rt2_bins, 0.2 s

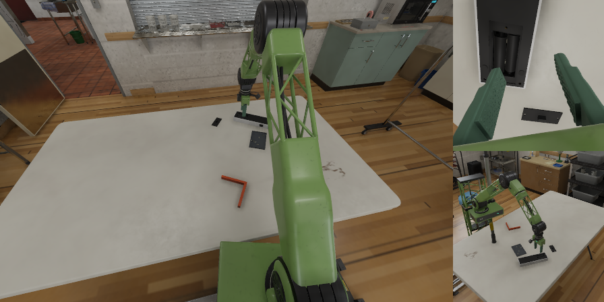R 962 119 83, 1 0 -100, -100 -9 -1, 58. Base. Head 2 48. Camera 19 197 747, 67 2 -74, 3 -100 0

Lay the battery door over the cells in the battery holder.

0 122 155 128 129 128 169 128 128 128 128 128 128
